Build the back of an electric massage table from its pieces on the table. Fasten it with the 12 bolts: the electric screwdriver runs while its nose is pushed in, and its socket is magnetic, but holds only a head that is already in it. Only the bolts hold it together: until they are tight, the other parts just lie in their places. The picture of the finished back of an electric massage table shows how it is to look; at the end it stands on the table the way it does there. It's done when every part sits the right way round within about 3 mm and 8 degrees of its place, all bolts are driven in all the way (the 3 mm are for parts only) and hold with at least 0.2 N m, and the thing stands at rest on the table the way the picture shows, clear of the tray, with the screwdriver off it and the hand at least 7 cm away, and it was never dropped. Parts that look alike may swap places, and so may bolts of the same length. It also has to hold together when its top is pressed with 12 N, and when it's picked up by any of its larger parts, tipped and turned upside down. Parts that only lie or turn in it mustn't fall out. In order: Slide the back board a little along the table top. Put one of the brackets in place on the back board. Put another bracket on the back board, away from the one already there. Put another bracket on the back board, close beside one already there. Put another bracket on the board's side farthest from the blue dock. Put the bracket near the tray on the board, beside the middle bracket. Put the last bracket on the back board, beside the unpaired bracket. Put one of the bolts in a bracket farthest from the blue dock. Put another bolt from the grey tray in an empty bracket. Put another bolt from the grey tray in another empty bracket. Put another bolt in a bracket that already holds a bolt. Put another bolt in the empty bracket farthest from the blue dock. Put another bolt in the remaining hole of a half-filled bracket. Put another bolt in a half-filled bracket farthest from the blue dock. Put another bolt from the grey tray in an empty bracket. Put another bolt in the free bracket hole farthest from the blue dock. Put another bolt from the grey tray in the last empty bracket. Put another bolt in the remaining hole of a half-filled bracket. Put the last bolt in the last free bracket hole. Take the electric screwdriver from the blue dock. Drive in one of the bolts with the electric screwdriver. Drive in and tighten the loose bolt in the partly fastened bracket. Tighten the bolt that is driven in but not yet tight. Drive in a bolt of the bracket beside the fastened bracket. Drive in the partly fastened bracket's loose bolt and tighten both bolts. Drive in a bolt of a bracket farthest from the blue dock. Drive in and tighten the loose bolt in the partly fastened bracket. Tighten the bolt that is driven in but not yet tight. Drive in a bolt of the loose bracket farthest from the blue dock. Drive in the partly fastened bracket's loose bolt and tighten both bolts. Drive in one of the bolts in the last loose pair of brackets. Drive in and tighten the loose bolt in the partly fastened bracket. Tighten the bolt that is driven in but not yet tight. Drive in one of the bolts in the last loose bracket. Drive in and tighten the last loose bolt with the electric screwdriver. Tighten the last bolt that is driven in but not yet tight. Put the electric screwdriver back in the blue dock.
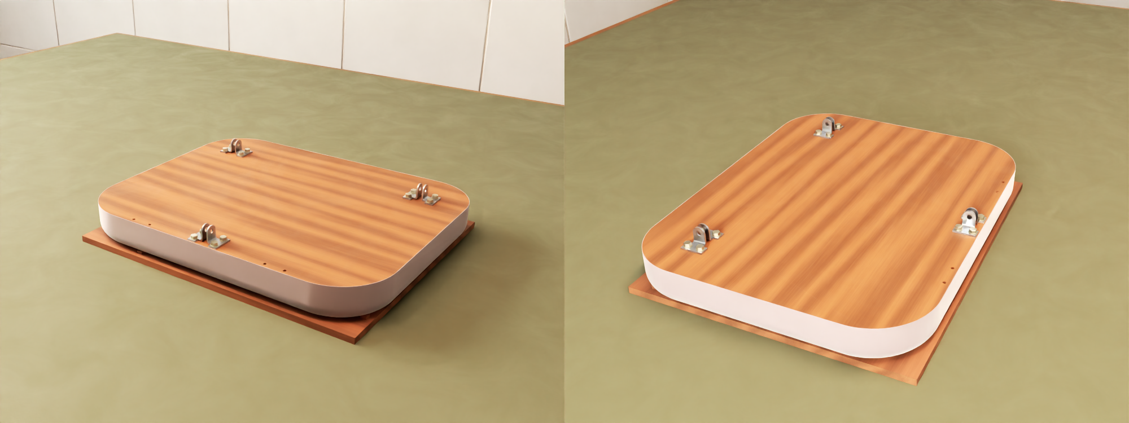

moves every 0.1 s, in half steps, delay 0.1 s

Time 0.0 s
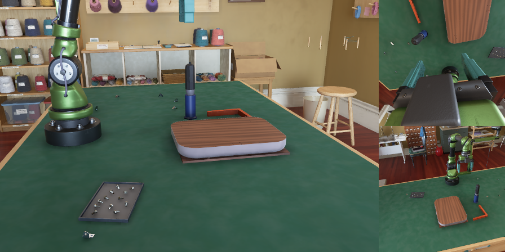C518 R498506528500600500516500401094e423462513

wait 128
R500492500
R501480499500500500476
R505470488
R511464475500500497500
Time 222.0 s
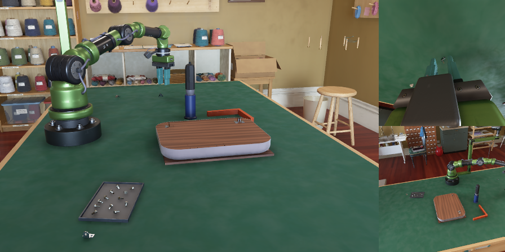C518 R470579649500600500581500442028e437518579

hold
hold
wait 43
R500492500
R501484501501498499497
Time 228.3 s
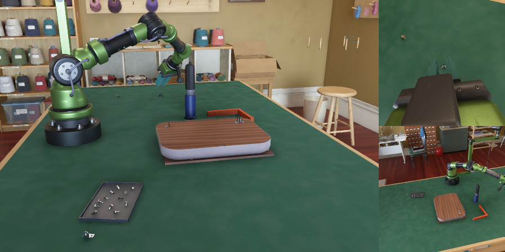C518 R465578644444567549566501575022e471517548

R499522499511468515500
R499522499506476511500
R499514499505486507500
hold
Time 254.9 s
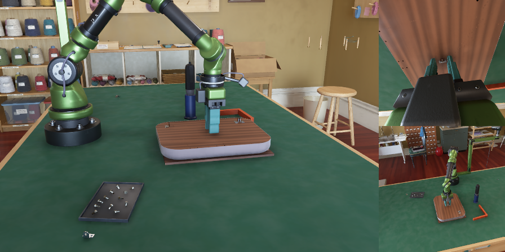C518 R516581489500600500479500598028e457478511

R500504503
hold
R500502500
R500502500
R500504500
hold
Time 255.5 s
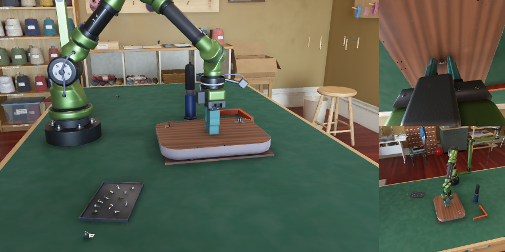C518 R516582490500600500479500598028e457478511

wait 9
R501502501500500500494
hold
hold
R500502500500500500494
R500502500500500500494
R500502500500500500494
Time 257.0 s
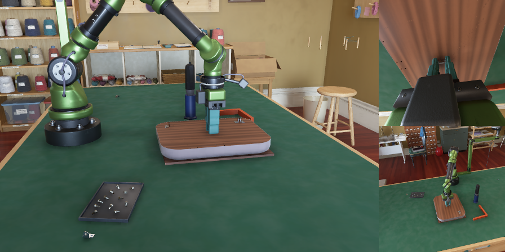C518 R516582490500600500479500598019e457478511

hold
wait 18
R500498500500500500508
R500490500
R501478499
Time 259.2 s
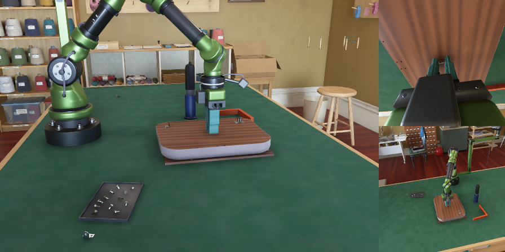C518 R516581490500600500479500598019e457478511

R501464496
R505452486
R511444464500502500500
R514448440
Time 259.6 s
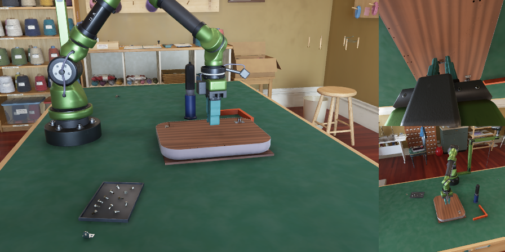C518 R517572486500600500480500598019e454476510

R517464424500504500500
R519484423
R516500431500504500500
R513510444
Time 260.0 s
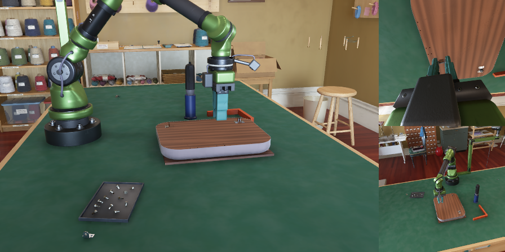C518 R521567470500600500482500598019e457479504

R511520461
R507526477
R504526490
R503520494
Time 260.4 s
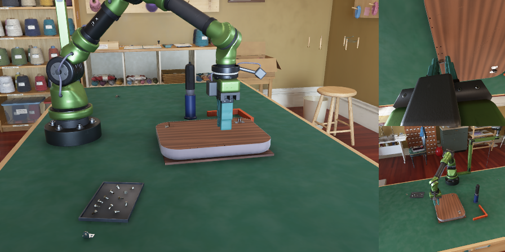C518 R522572464500600500482500598019e461483501

R501510499500502500500
hold
hold
hold
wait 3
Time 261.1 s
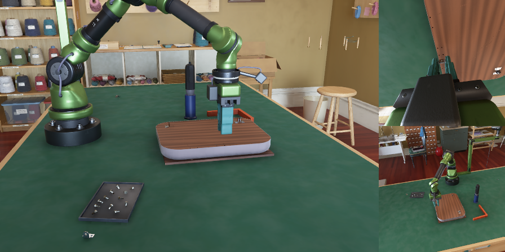C518 R522573464500600500483500599019e462483500

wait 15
R499500499
R499496499
R499494499
hold
R500496500
hold
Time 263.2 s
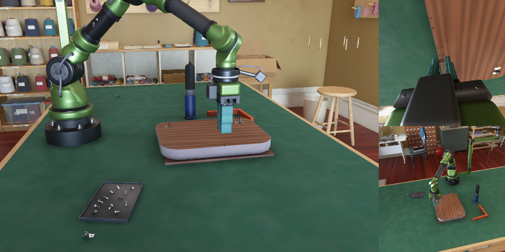C518 R522573464500600500483500599019e461483500

hold
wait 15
R500502500
R501512499
R500524497
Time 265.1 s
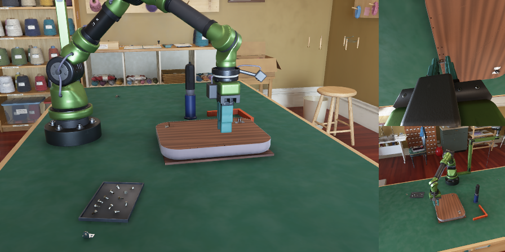C518 R522572464500600500483500599019e462483500

R500530497
R500528500
R500524500
R500520500
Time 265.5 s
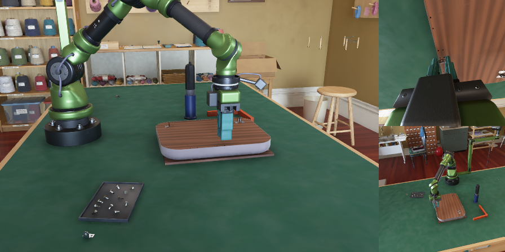C518 R522578464500600500483500599019e464485500

R500514500
R500510500
R501508501e498500493
R501506501
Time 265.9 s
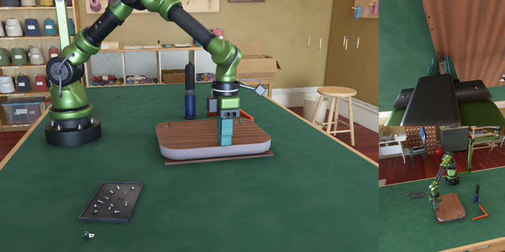C518 R522581464500600500483500599019e464486500

hold
hold
R500500500
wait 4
R499500499
hold
R499500499
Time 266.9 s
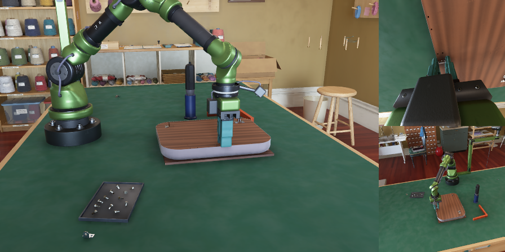C518 R522582464500600500483500599019e464486499

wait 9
R501500501
hold
hold
hold
hold
hold
hold
hold
hold
R500500500500500500515
R500500500500500500506
hold
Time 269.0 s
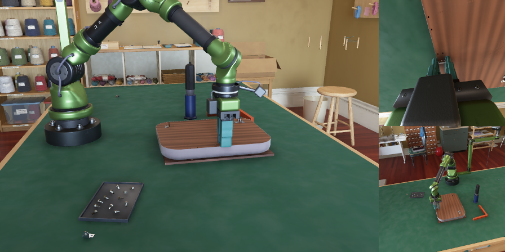C518 R522582464500600500483500599019e464486499

hold
hold
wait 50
R500496500
R499486501
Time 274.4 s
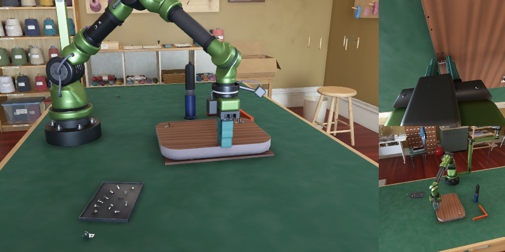C518 R522582464500600500483500599025e464486499

R501474496500500500503
R505466480
R506462457500496500500
R503462430500492500500
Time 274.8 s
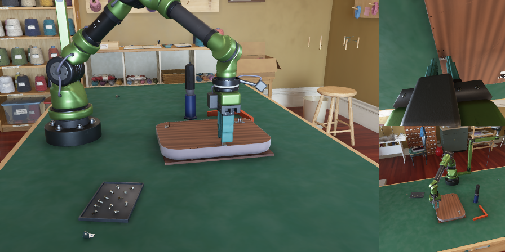C518 R523576461500600500483500599028e463485497

R495466410500488500500
R482470403500484500500
R469476402500480500500
R461482403500478500500
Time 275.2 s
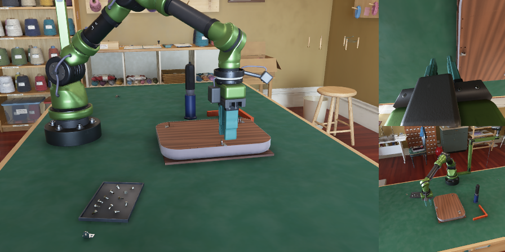C518 R521569442500600500473500596028e462488487

R455486403500478500500
R451488408500478500500
R447492412500478500500
R446496414500480500500
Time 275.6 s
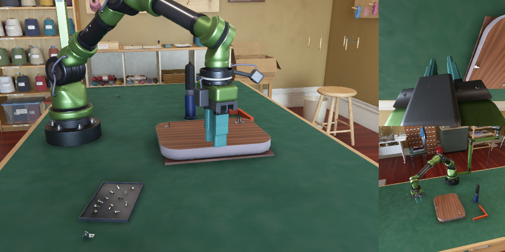C518 R511566422500600501458499591028e458490475

R442500415500480500500
R438502417500478500500
R433500418497478500500
R429500423497478500500
